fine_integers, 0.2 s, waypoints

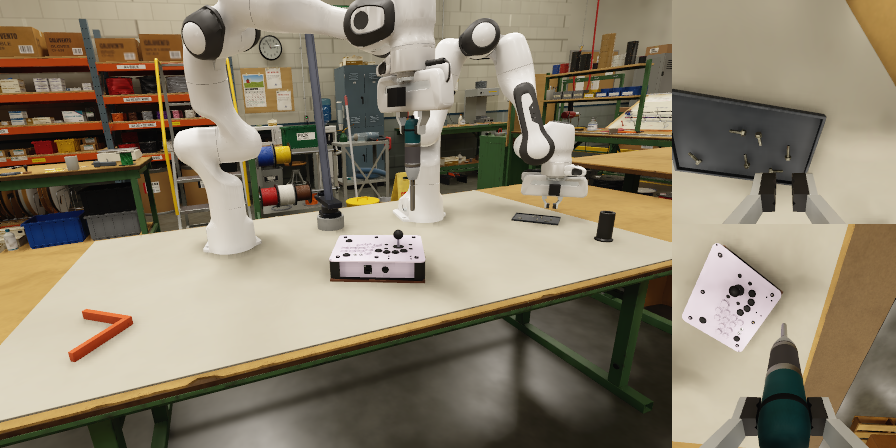R 559 23 1130, 1 0 -100, 98 17 1, 34. L 295 729 817, -1 0 -100, 68 73 -1, 12. Camera 1278 -384 1172, -91 29 -29, 32 95 -5
55930,2340,113038,20177,24036,72,3362,29470,72887,81660,-11482,-29170,87,1150

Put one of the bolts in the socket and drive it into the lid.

55931,2333,113141,20177,24042,69,0,29770,73125,81742,-11909,-29039,-36,1150
